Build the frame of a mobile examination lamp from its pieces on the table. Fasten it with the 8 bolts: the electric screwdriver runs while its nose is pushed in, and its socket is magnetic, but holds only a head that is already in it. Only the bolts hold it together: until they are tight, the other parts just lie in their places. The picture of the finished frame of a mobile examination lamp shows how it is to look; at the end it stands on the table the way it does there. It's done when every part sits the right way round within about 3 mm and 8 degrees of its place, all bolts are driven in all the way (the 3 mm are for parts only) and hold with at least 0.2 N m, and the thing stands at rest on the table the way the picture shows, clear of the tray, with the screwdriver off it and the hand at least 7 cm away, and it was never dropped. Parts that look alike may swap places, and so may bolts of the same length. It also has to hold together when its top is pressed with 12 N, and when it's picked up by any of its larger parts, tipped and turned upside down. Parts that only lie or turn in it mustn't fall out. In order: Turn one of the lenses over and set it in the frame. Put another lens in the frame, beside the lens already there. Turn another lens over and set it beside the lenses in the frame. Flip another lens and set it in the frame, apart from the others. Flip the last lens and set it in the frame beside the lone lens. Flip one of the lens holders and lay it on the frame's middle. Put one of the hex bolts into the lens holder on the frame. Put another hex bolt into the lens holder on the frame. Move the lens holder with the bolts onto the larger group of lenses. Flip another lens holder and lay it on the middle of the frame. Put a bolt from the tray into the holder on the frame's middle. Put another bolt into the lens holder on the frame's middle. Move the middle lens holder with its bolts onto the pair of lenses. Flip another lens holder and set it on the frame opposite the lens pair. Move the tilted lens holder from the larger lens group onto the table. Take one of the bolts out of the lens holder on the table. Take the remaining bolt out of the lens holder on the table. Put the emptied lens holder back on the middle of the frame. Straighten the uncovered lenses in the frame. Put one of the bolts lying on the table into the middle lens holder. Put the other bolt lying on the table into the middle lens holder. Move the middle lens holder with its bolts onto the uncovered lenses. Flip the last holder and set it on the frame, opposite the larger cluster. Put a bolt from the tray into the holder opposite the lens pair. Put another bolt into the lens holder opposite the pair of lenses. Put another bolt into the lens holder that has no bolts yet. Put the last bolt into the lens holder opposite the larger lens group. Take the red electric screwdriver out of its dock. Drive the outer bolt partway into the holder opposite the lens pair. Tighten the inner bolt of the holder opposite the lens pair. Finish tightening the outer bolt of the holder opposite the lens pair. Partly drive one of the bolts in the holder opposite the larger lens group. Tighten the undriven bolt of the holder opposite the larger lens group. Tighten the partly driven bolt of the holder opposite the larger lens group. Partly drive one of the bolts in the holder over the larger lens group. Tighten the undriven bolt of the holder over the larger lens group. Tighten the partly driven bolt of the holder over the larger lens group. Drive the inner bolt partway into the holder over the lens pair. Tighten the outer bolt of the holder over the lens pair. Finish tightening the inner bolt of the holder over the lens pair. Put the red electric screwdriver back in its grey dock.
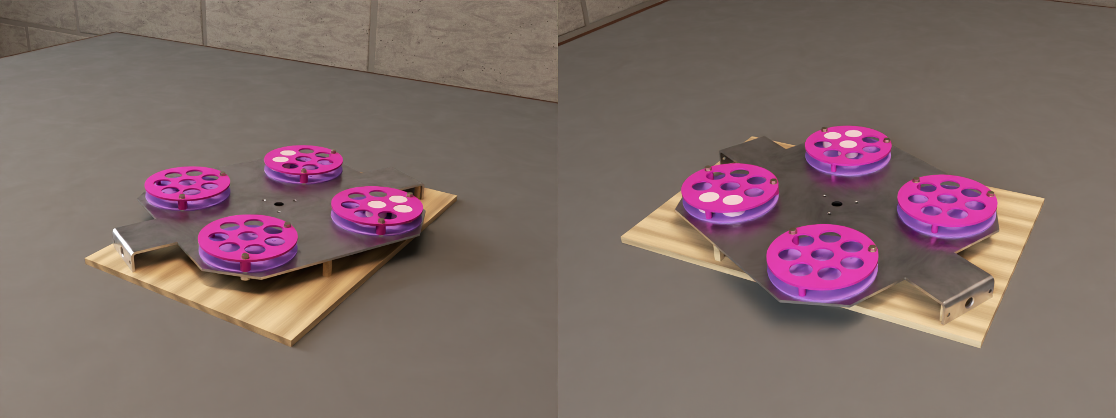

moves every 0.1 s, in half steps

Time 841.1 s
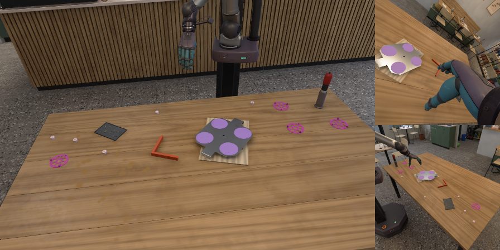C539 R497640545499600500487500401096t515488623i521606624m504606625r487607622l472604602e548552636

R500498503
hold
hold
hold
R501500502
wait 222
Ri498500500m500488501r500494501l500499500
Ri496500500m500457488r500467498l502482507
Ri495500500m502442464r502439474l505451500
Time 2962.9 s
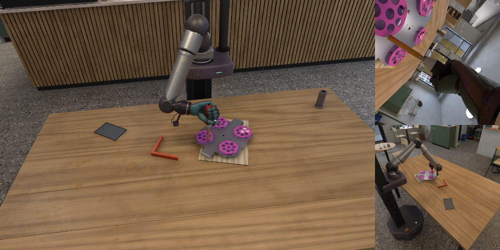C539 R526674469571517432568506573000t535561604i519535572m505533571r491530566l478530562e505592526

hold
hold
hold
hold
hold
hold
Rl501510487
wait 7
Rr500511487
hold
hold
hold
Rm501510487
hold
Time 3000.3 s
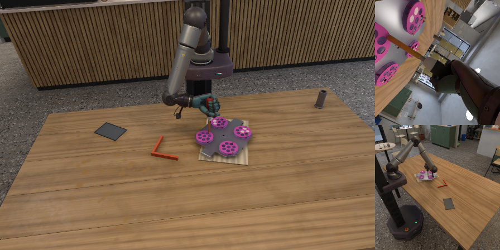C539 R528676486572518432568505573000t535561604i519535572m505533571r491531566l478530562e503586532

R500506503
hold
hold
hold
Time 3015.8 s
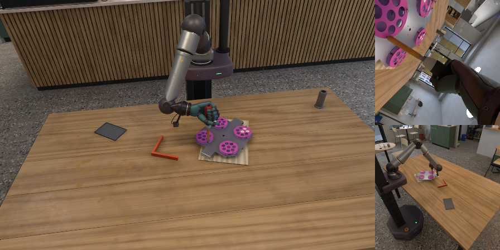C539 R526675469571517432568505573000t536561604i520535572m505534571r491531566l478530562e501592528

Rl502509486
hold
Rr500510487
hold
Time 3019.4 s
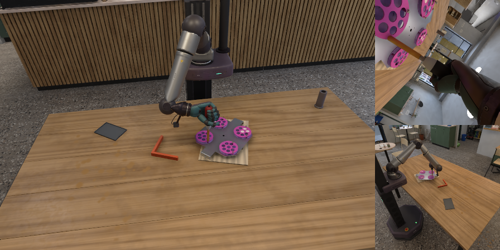C539 R526676469571518432568505573000t536561604i520535572m505534571r491531566l478530562e502593527

R500504503
hold
hold
hold
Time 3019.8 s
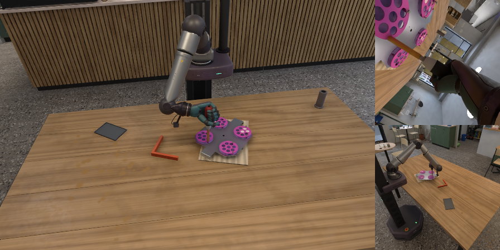C539 R526676469571518432568506573000t536561604i520535572m505534571r491531566l478530562e502593527

hold
R500504500
Rm501510487
hold
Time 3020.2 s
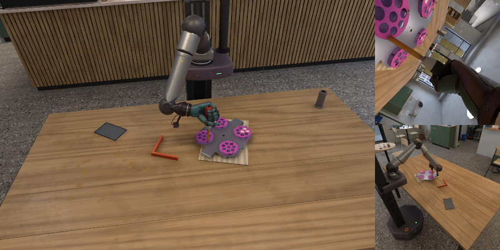C539 R526676469571518432568505573000t536561604i520535572m505534571r491531566l478531562e501593527

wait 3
Rr500510487
hold
R500504503
hold
hold
Rl502509486
hold
hold
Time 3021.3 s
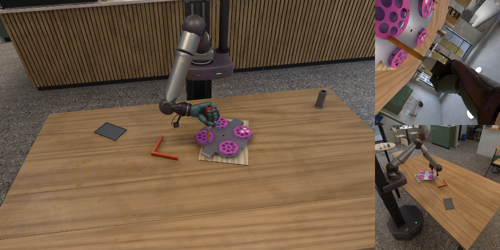C539 R526677469571518432568506573000t536561604i520535572m506533571r491531566l478530562e502593527

Rm500510488
hold
hold
hold
hold
hold
hold
hold
hold
hold
hold
hold
hold
hold
Rr499510486
hold
hold
hold
hold
hold
hold
hold
hold
hold
Rr500510487
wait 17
Rr499510487
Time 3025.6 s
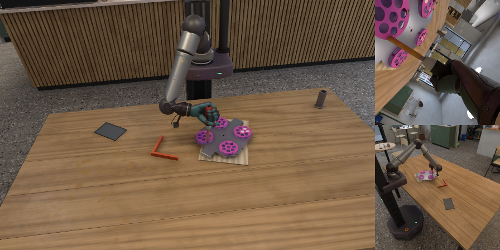C539 R526677469571518432568506573000t536561604i520535572m505533571r491531566l478530562e502593527

hold
hold
hold
hold
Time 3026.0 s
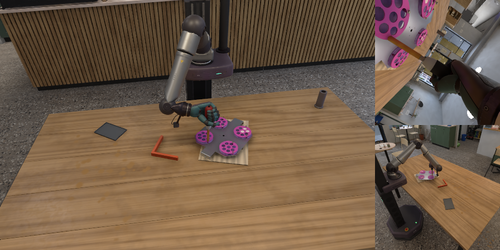C539 R526677469571518432568506573000t536561604i520535572m505533571r491531566l478530562e502593527

Rl502510487
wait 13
Rm501511489
Rr500511487
hold
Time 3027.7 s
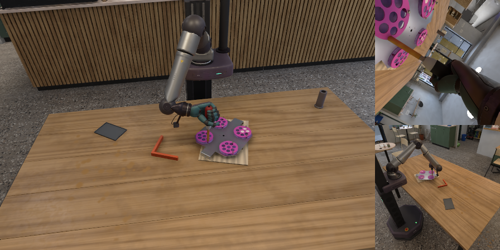C539 R526677469571518432568506573000t536561604i520535572m506534571r491531566l478531562e502593527

hold
hold
Rm500510488
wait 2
R498502501
R497500502
R497496502
R496490505
R496484505
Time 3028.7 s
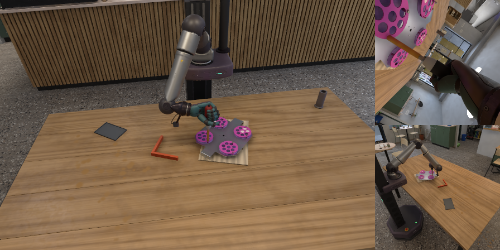C539 R526676469571518432568506573000t536561604i520535572m506534571r491531566l478530562e501592528

R496478505
R498468504
R502464503
R516470505i500512485
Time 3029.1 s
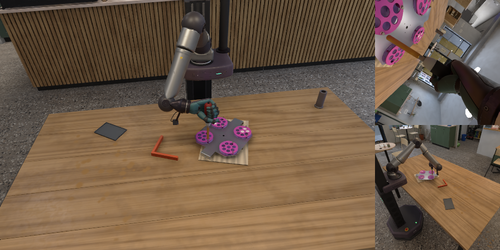C539 R526672470571516432568506573000t536561604i520535572m506534571r491531566l478531562e501590529

R534476510r499510487
R559484514
R579492517
R594498521t499503498
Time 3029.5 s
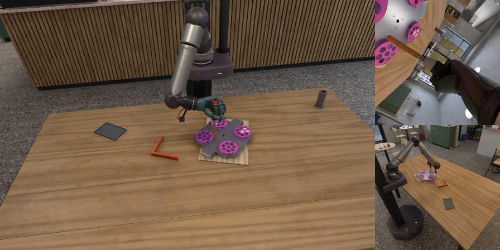C539 R535669471571516432569506573000t536561604i519535572m506534571r491531566l478531562e505586531

R601502523
R604502524
R604502524
R605502523i501511484
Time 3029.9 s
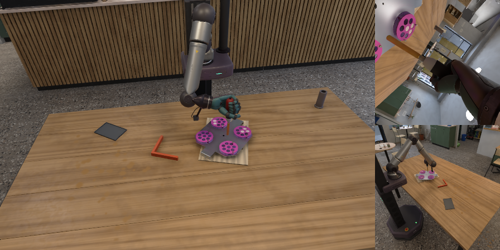C539 R552670474571516432568506573000t536562604i519535572m506534571r491531566l478531562e512583533

R602502522
R600500522
R594500521
R577500518
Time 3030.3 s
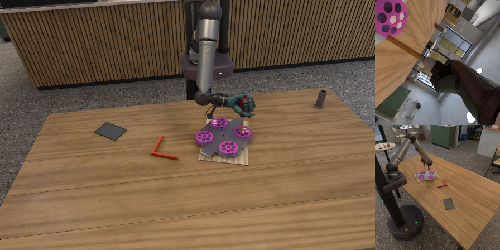C539 R567671477571516432568506573000t536562604i519535572m506534571r491531566l478531562e519582535

R558500515l501509487
R534498510
hold
hold
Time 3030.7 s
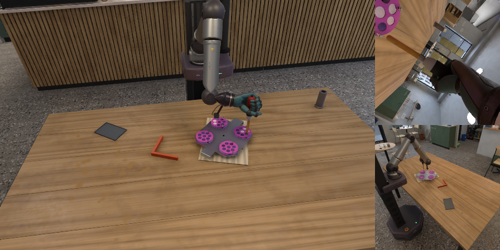C539 R573671478571516432569506573000t536562604i519535572m506534571r491531566l478530562e522581536

hold
Rm500510487
hold
hold
hold
hold
Rm500510488
hold
Rl502510487
hold
hold
hold
hold
hold
hold
hold
hold
hold
hold
hold
hold
hold
Rm501510488
hold
hold
Ri501511484
hold
hold
hold
hold
hold
hold
Rm500510488
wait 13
Rm500511489
hold
hold
hold
hold
Rm500510488
hold
hold
hold
hold
hold
hold
hold
hold
hold
hold
Ri501512485
hold
hold
hold
hold
hold
hold
hold
hold
Rl501509487
R498498501r500510487
R497500500
R496502498
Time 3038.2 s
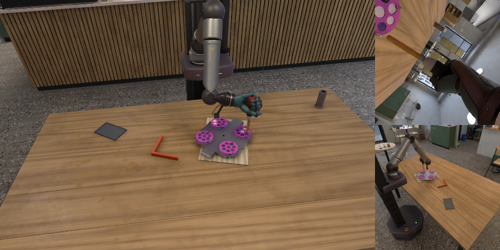C539 R574671478571516432568506573000t536562604i520535572m505534571r491531566l478530562e522581536

R494506495503498500500
R494508495i501511484
R494508495
R496506498502500499500
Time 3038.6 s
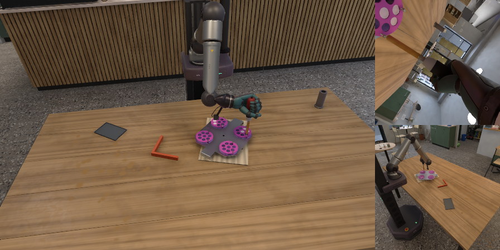C539 R573672477572517432568505573000t536562604i520535572m505534571r491531566l478530562e522583535

hold
hold
Rl502510487
Rm501510487
hold
hold
hold
hold
Rm500510488
Rr499510487
hold
hold
hold
hold
hold
hold
hold
hold
hold
hold
Ri500512484
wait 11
R498498501
R499498498i501511484
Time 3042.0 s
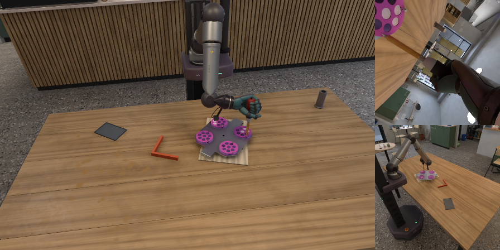C539 R573673477572516432568505573000t536562604i519535572m506533571r491531566l478531562e521583534

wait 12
Rm500511489
hold
hold
hold
Rm500510488l501509487
hold
hold
hold
hold
hold
hold
hold
hold
Rl502510487
hold
hold
hold
hold
hold
hold
R498500501e508504504
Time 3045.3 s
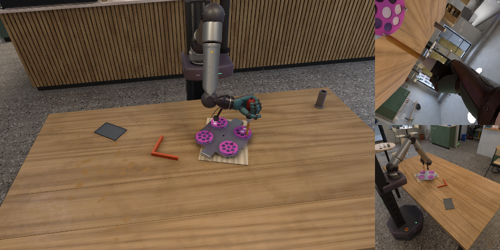C539 R573673476572516432568505573000t536562604i519535572m505534571r491531566l478531562e522584534

R498506501
R498512501
hold
hold
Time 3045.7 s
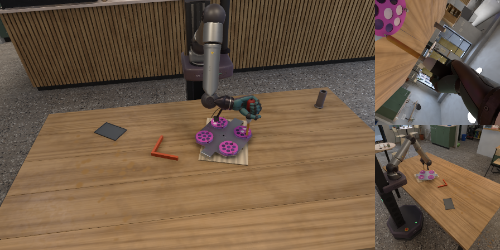C539 R573674476572517432568504573000t536562604i519535572m505534571r491531566l478530562e522585534

hold
hold
hold
Ri501512485
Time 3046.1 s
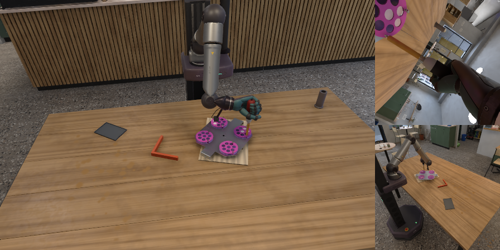C539 R573674476572517432568504573000t536562604i519535572m505534571r491531566l478530562e523585534

Rm501510488
hold
hold
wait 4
R500504503
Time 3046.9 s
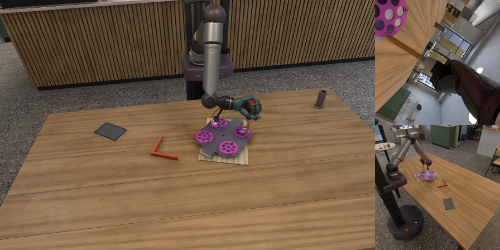C539 R573674476572517432568504573000t536562604i519535572m506534571r491531566l478530562e523585534

hold
hold
R501504502
R501504502
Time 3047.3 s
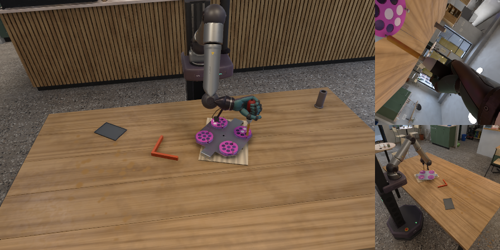C539 R573674476572517432568504573000t536562604i519535572m506534571r491531566l478530562e523585534

Rm500510488
R501504502
hold
hold
R498504501
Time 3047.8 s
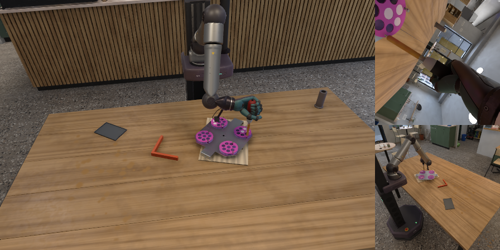C539 R574675476572518432568504573000t536562604i519535572m505534571r491531566l478531562e523585534

hold
hold
hold
Rr500510487
Rm500510487
hold
hold
Ri502511484
hold
Rm500510488
hold
Ri501511484
hold
hold
hold
hold
hold
hold
Ri500512485
hold
hold
hold
Rr499510487
hold
hold
hold
hold
hold
hold
hold
Ri501511484m501511488
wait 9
R497506502
hold
hold
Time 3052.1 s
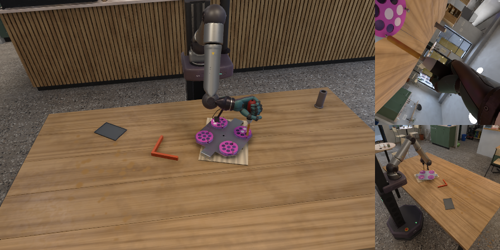C539 R574675476572517432568504573000t536562604i520535572m506533571r491531566l478531562e523585534

R498506504
hold
R500506503
Rm500511489
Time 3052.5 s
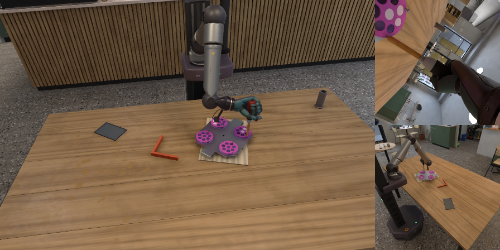C539 R574675476572517432568504573000t536562604i520535572m506533571r491531566l478531562e523585534

Ri501512485
hold
hold
Rm500510488
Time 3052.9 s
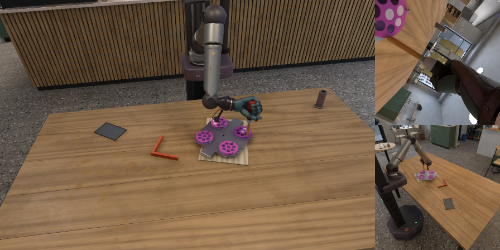C539 R574675476572518432568505573000t536562604i520535572m505534571r491531566l478531562e523585534

R497504502
hold
hold
hold
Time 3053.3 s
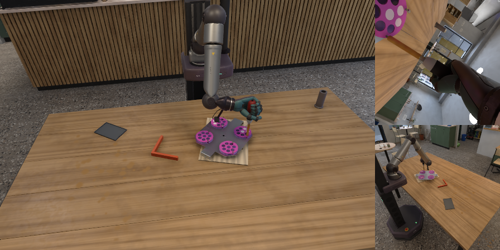C539 R574675476572518432568504573000t536562604i520535572m505534571r491531566l478531562e523585534

hold
hold
hold
hold
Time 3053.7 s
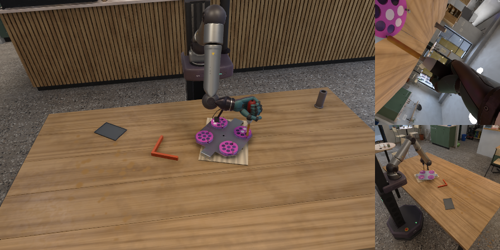C539 R574675476572518432568504573000t536562604i520535572m505534571r491531566l478531562e523585534

Rr500510487
hold
hold
hold
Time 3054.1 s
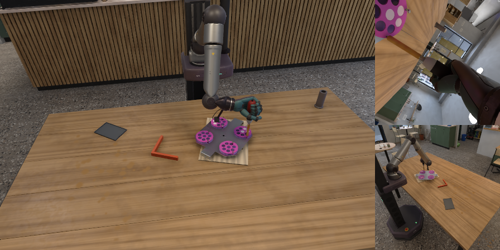C539 R574675476572517432568504573000t536562604i520535572m505534571r491531566l478531562e523585534

hold
hold
hold
hold
hold
hold
hold
Ri501511484
hold
hold
hold
hold
hold
hold
hold
hold
Rm501510488
hold
hold
hold
Rr499510487
hold
hold
hold
hold
hold
Rm500510488
hold
hold
hold
hold
hold
hold
hold
hold
hold
hold
hold
hold
hold
hold
hold
hold
hold
hold
Ri501512485
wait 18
Rr500511487
hold
Rm500510487
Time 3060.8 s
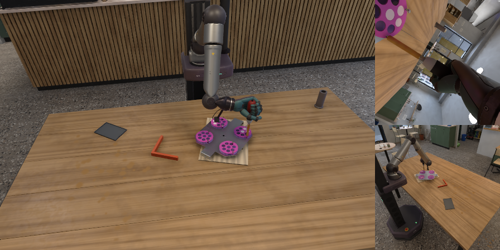C539 R574675476572517432568504573000t536562604i520535572m506534571r491531566l478531562e523585534

hold
hold
hold
hold
Rm500510488
hold
hold
hold
hold
hold
hold
Rr499510487
hold
hold
Ri500511484
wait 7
R498500504
R496494505
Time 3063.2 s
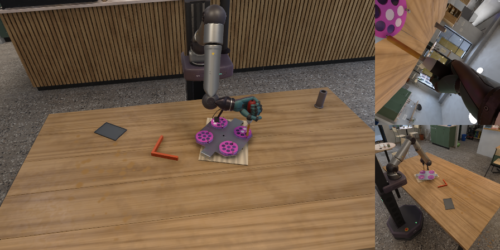C539 R574675476572517432568504573000t536562604i519535572m505533571r491531566l478531562e523585534

R496488505i501512484
R496484505
R495476504
R496470505
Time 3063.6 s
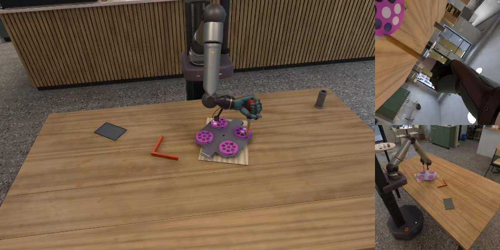C539 R573673476572516432568505573000t536562604i519535572m505533571r491531566l478531562e523584535

R496470508
R500474520m501511488
R503482535
R505492558
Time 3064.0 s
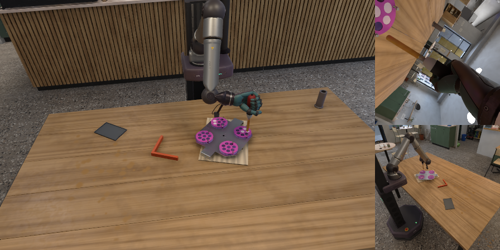C539 R574669479572516432568505573000t536562604i519535572m506534571r491531566l478531562e522581538

R506500573
R506506580
R505508575
R505506561
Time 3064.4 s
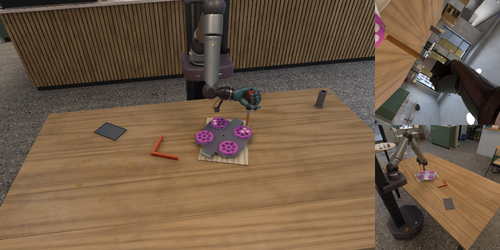C539 R575670490572516432568505573000t536562604i519535572m506534571r491531566l478531562e523577541

R503504542
hold
Rl501509487
hold
R498498504
Ri501512485
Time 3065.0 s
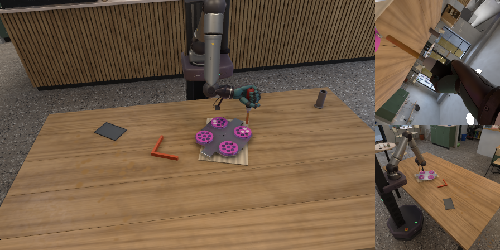C539 R575671495572516432568505573000t536562604i519535572m506534571r491531566l478530561e523576542

hold
hold
Rm500510488
hold
hold
hold
Rl502510487
hold
hold
hold
hold
hold
hold
hold
hold
hold
hold
Ri501511484
hold
hold
hold
hold
Rm500511489
hold
hold
Rr500511487
hold
Rm500510488
hold
hold
hold
hold
hold
hold
hold
hold
Rr499510487
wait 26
Rm501510487
hold
hold
hold
Rm500510488
hold
hold
R497500500
R496504495500500503500
R495506494i500512485
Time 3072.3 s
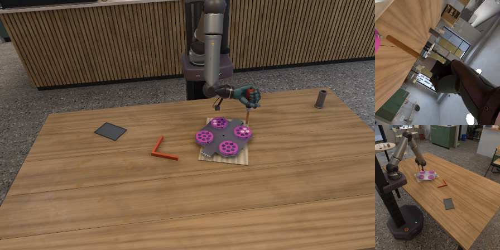C539 R575671495572516432568505573000t536562604i520535572m506533571r491531566l478531562e523577542

R495508494
hold
R497502500500500500500
hold
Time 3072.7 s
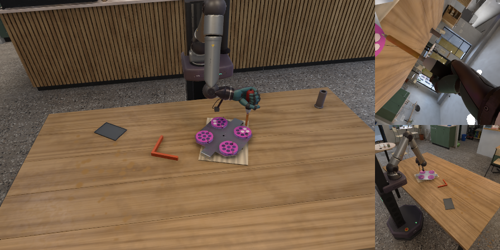C539 R575673494572516432568506573000t536562603i519535572m506533571r491531566l478531562e523578541

hold
hold
hold
hold
hold
Ri501512485
hold
hold
hold
hold
Rl501509487
hold
Ri501511484
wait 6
Rl502510487
Rm500511489
hold
hold
hold
hold
Rm500510488
hold
hold
hold
hold
hold
R498498501
R500498500
hold
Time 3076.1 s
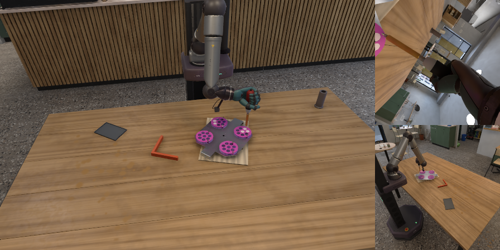C539 R575673494572516432568506573000t536562603i520535572m505534571r491531566l478531562e523578541

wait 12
Rm501510488
hold
hold
hold
hold
Rm500510488
hold
hold
hold
hold
hold
hold
hold
hold
hold
Ri501512485
hold
hold
hold
R497502502
R497510502e501510502
R497514502
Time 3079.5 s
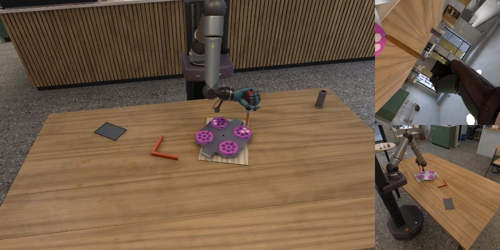C539 R575674493572516432568505573000t536562603i520535572m506534571r491531566l478531562e523578540

R498510501
hold
hold
hold
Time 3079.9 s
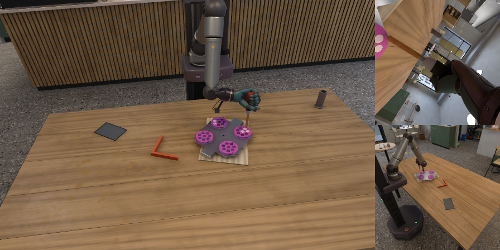C539 R575674493572516432568505573000t536562603i520535572m506534571r491531566l478531562e524579541

hold
hold
hold
hold
